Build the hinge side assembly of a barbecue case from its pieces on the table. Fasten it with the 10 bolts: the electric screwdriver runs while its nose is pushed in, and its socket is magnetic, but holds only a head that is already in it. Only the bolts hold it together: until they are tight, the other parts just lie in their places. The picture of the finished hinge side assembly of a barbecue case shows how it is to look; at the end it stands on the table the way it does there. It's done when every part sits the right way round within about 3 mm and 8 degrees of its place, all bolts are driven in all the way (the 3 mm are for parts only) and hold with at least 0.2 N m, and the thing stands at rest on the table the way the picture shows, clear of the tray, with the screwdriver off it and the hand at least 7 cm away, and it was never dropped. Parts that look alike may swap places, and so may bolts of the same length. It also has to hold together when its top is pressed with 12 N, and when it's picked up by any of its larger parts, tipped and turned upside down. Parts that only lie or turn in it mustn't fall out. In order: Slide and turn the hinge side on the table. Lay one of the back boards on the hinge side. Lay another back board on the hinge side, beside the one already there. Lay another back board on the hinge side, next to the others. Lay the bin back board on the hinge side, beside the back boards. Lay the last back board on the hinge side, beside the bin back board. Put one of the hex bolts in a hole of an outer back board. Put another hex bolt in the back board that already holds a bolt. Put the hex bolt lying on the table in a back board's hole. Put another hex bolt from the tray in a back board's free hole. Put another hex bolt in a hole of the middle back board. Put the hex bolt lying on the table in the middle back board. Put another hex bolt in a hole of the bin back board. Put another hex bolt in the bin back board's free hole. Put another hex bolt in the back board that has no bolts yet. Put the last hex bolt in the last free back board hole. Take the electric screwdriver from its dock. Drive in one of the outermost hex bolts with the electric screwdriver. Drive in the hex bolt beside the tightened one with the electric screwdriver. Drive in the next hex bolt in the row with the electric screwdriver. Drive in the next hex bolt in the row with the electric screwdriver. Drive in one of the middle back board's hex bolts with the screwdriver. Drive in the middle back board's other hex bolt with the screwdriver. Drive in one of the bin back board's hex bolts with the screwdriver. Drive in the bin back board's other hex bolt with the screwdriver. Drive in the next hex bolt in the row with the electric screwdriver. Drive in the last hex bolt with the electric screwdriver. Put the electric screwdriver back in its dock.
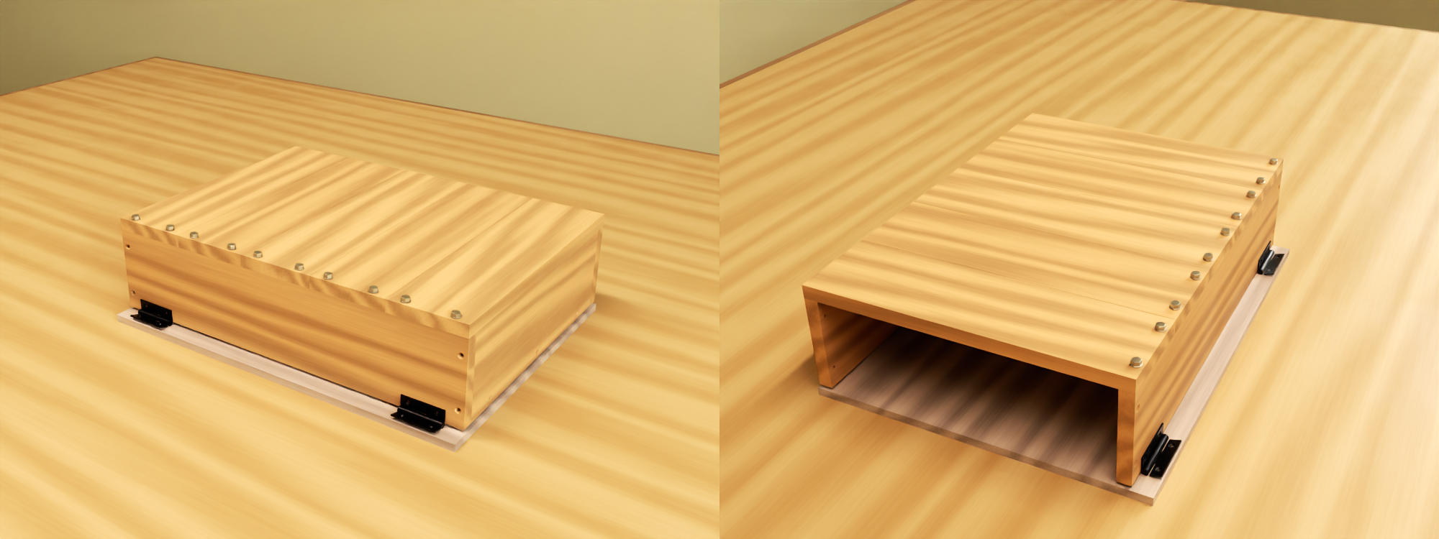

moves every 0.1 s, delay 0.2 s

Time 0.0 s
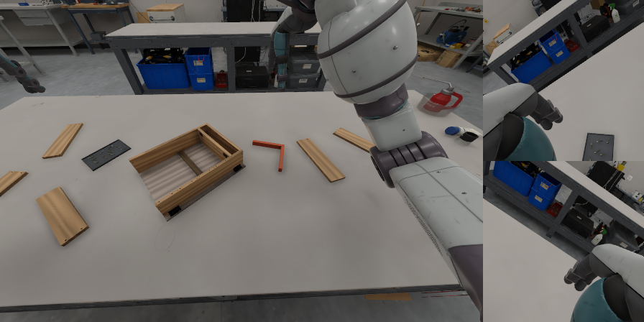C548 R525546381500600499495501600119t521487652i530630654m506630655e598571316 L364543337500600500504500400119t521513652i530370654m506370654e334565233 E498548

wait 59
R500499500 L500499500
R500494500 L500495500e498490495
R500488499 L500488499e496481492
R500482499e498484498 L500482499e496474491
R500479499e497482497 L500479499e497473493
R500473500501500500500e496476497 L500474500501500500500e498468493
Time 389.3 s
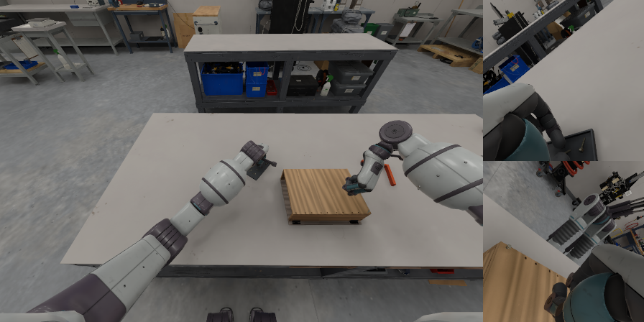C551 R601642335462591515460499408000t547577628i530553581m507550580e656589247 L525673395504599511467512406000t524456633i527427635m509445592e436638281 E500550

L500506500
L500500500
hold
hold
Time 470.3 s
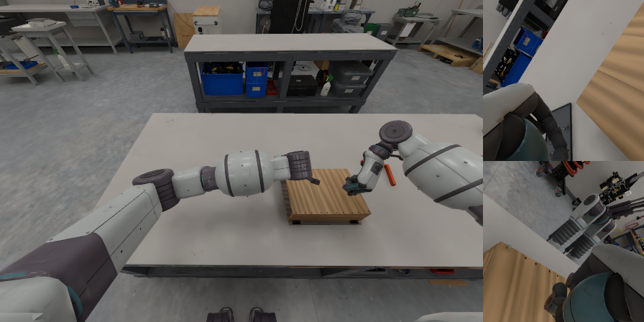C551 R601642335462591515460499408000t547577628i530553581m507550580e656589247 L533651354465594503477495403000t525450632i528433635m509446585e431608313 E500550

L512490475501519502500e494490506
L512491475501519502500
L513491476501519502500
L513493476502519501500
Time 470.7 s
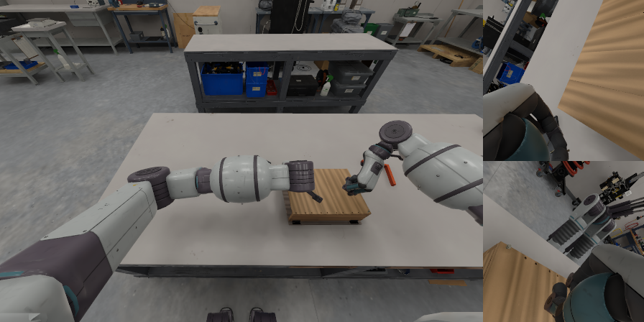C551 R601642335462591515460499408000t547577628i530553581m507550580e656589247 L537647344464592514452495413000t525450632i528433635m509446585e429605315 E500550

L513493477503519501500
L514493478503519501500
L516493479503519502500e501498502
L516494479504519502500
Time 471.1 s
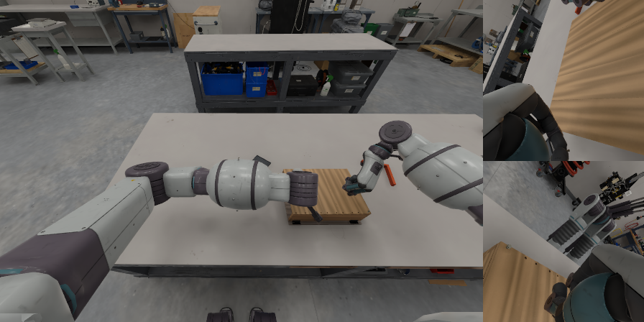C551 R601642335462591515460499408000t547577628i530553581m507550580e656589247 L543644334468591527430496429000t525450632i528433635m509446585e428603316 E500550

L516495479505519501500
L517495480506519501500
L518495482506518501500
L519496482506518500500e505490507
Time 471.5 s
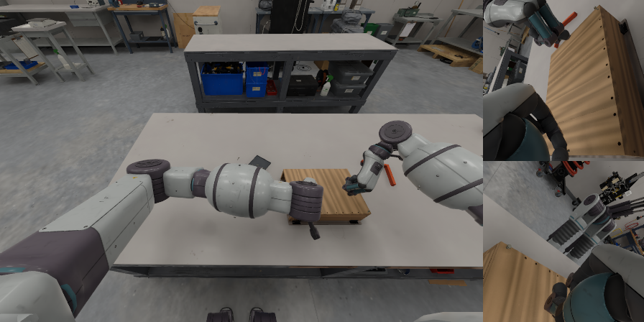C551 R601642335462591515460499408000t547577628i530553581m507550580e655589247 L550642327475587541413498450000t525450632i528433635m509446585e429601318 E500550

L520497483507518500500
L520497484508518500500
L521497485508518500500
L522497485509518500500
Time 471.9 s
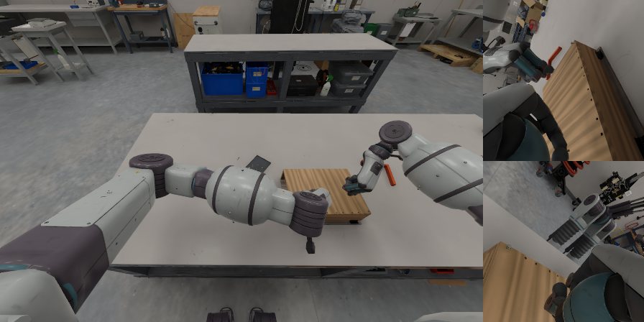C551 R601642335462591515460499408000t547577628i530553581m507550580e656589247 L558640320486582555404501473000t525450632i528433635m509446585e433597320 E500550

L523497487509517499500e511489507
L525498487510517499500
L525499489510516499500
L526500490511516498500
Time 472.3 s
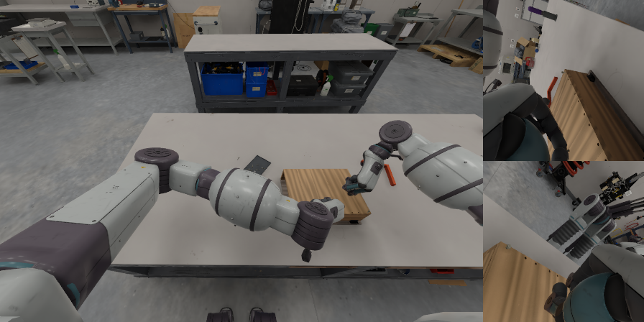C551 R601642335462591515460499408000t547577628i530553581m507550580e656589247 L568638315501574567400503498000t525450632i528433635m509446585e437593323 E500550

L527501491511516498500e512492504
L528502491512516498500
L529502493512515497500
L530504494512515497500e515498502
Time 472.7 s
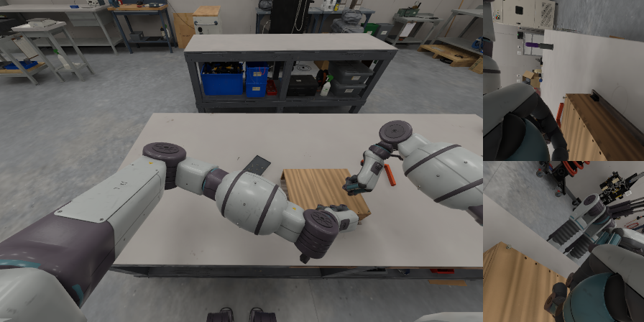C551 R601642335462591515460499408000t547577628i530553581m507550580e656589248 L580638311518562576402503521000t525450632i528433635m509446585e443590325 E500550

L531503495513514496500
L534503497514514496500e518499500
L536506499514513495500
L537506503514513495500
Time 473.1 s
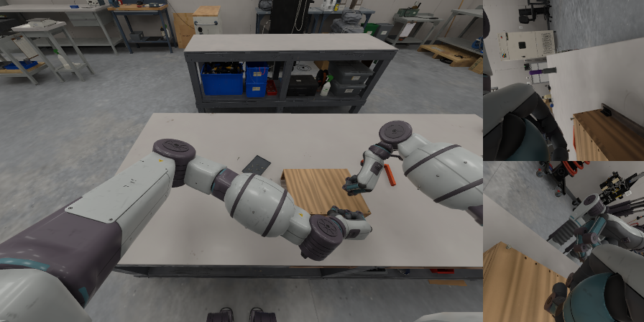C551 R601642335462591515460499408000t547577628i530553581m507550580e656589247 L593638309536547581408501540000t525450632i528434635m509446585e450591324 E500550

L535510504512511496500e514518490
L531511506510509496500e508528484
L523516508506506497500e503532481
L514517510503503498500
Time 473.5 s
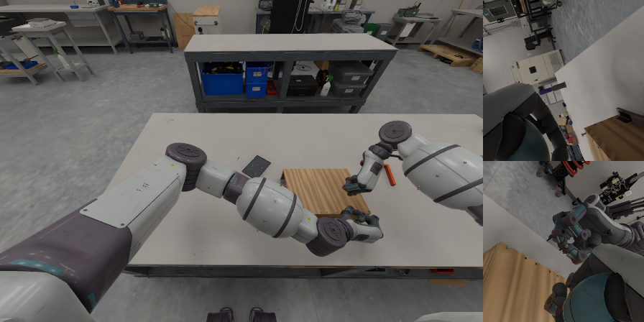C551 R601642335462591515460499408000t547577628i530553581m507550580e656589247 L609640310551529581416497554000t525450632i528434635m509446585e456597321 E500550

L508516509e500518488
L504513507e498518487
L502509504500500500500e496517488
L500505501i500501499
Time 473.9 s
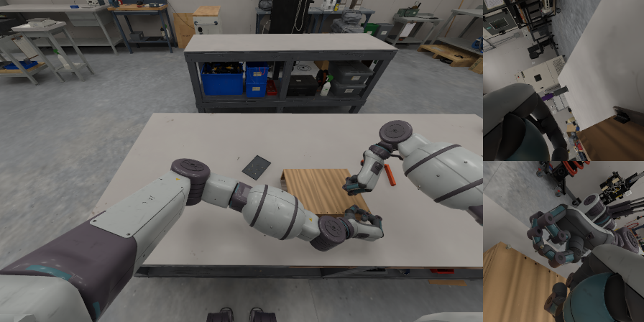C551 R601641335462591515460499408000t547577628i530553581m507550580e656589247 L615646313555524580418497557000t525450632i528434635m509446585e457606315 E500550

hold
hold
hold
hold
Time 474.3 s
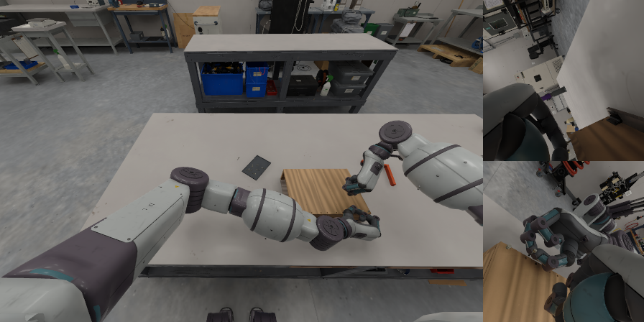C551 R601642335462591515460499408000t547577628i530553581m507550580e656589248 L615648314555524580418496557000t525450632i528434635m509446585e456608313 E500550

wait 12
L501501501
L501502502
L500503502
L500503501
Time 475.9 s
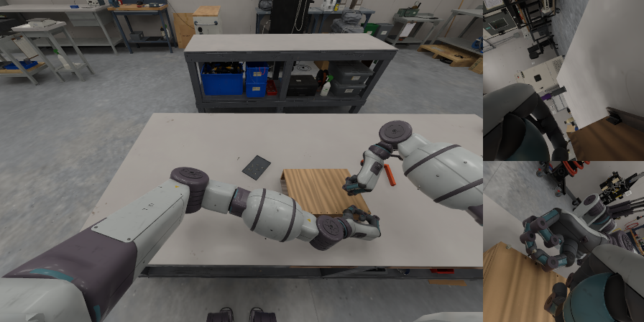C551 R601642335462591515460499408000t547577628i530553581m507550580e656589247 L615649314555524580418496557000t525450632i528434635m509446585e456609313 E500550

hold
L500501500
hold
hold
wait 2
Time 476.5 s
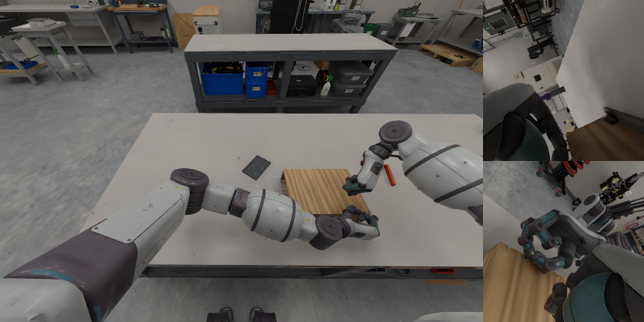C551 R601642335462591515460499408000t547577628i530553581m507550580e656589247 L615650314555524580418496557000t525450632i528434635m509446585e456609312 E500550

Li500501500
hold
hold
hold
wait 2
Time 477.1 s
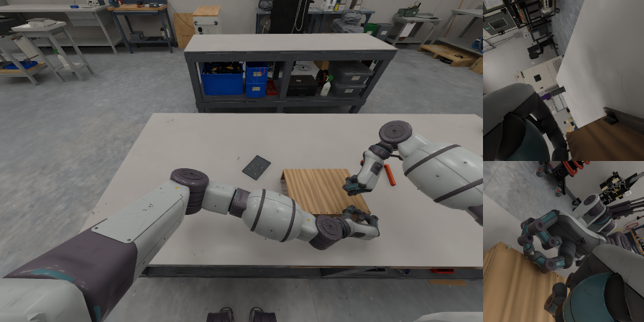C551 R601642335462591515460499408000t547577628i530553581m507550580e656589247 L615650314555524580418496557000t525450632i528434635m509446585e456609312 E500550

hold
L500501500
L500502500
L500502500
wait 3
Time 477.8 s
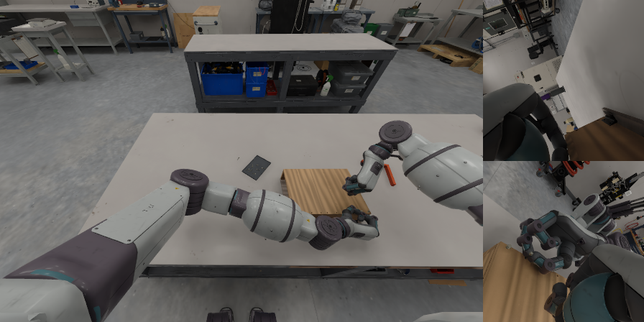C551 R601642335462591515460499408000t547577628i530553581m507550580e656589247 L615650314555524580418496557000t525450632i528434635m509446585e456610312 E500550

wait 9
Lt500501500i500499500
hold
Lt500502500i500498500
Lt500503500i500497500m500500502
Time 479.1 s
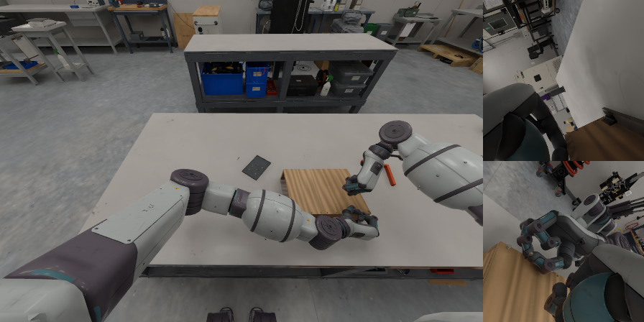C551 R601642335462591515460499408000t547577628i530553581m507550580e656589247 L615650314555524580418496557000t524450632i528433635m509446585e456610312 E500550

Ri500499499 Lt500506500i499494500m500500504
Lm500500505
Lt500504501m500500505
hold
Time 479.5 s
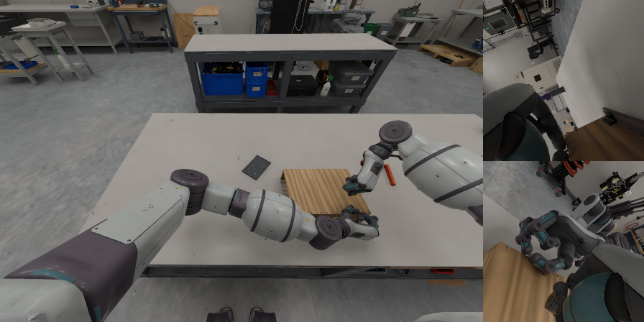C551 R601642335462591515460499408000t547578627i530552580m507550580e656589247 L615650314555524580418496557000t524455632i527428635m509446589e456610312 E500550

Li500499500m500500502
hold
Lm500500501
hold
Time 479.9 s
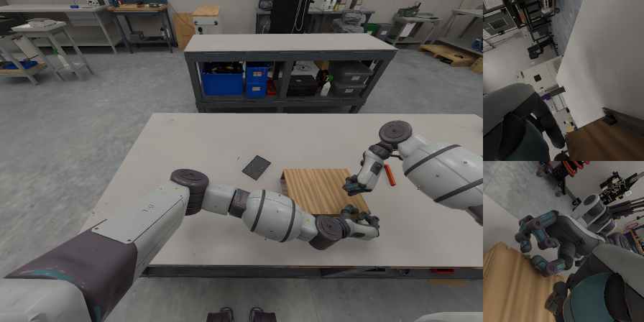C551 R601642335462591515460499408000t547578627i530552580m507550580e656589247 L615650314555524580418496557001t524457633i527426635m509446592e456610312 E500550

hold
hold
hold
hold
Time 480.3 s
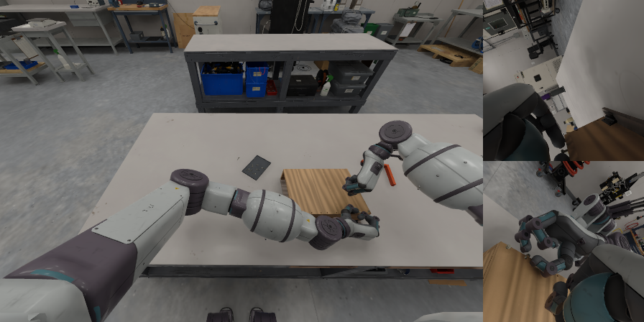C551 R601642335462591515460499408000t547578627i530552580m507550580e656589247 L615650314555524580418496557001t524457633i527426635m509446593e456610312 E500550

hold
hold
hold
hold
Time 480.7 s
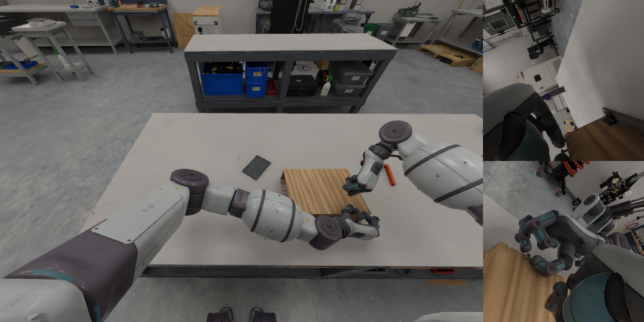C551 R601642335462591515460499408000t547578627i530552580m507550580e656589247 L615650314555524580418496557001t524457633i527426635m509446593e456610312 E500550

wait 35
L499499499
L497498497
L496494494
L494490492
L493482492
L492477493500499501500t500499500i500501500
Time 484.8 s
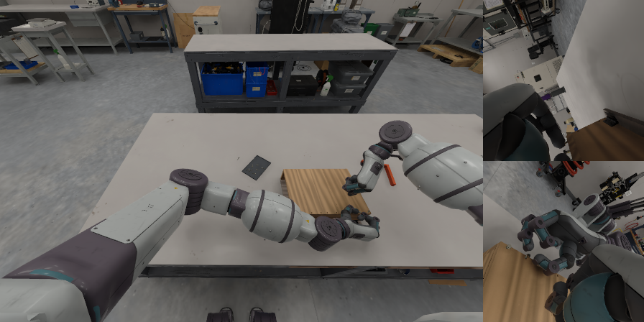C551 R601642335462591515460499408000t547578627i530552580m507550580e656589247 L614649313555524580418497558001t524457633i527426635m509446593e455609313 E500550

L488474496501495502500t500498499i500502499m500500499
L482476499502491503500m500500497
L474481501502487505500t500498499m500501496
L469484505502484506500m500500496e497494504
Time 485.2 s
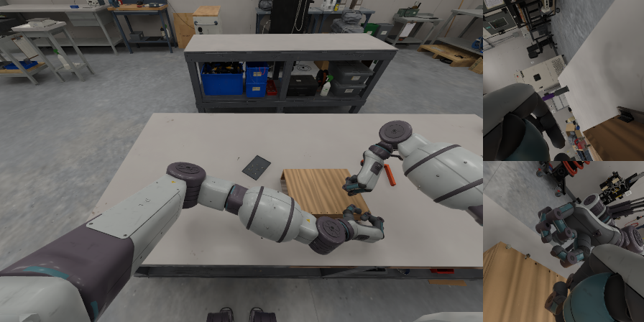C551 R601642335462591515460499408000t547578627i530552580m507550580e656589247 L609640310551525582416494554000t524456633i527427635m509446592e453604316 E500550

L466487509502482508500m500500497
L466490512501482509500m500499497
L466493514500482509500t500501501i500500501m500500505
L466494516499482510500m500500506e501499501
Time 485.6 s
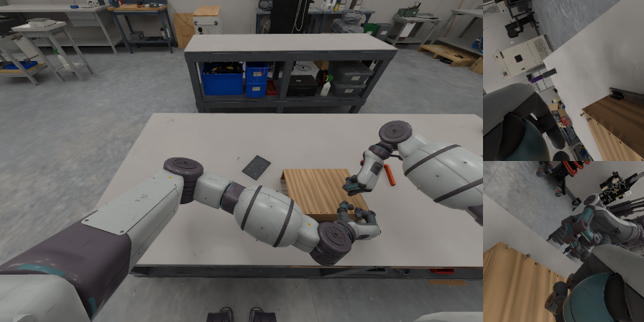C551 R601642335462591515460499408000t547578627i530552580m507550580e656589248 L596633313531526591408485535000t524455632i527428634m509446588e452602318 E500550

L466494518497482510500
L466494520495482510500
L465497522494483511500e498496503
L465497523493484511500
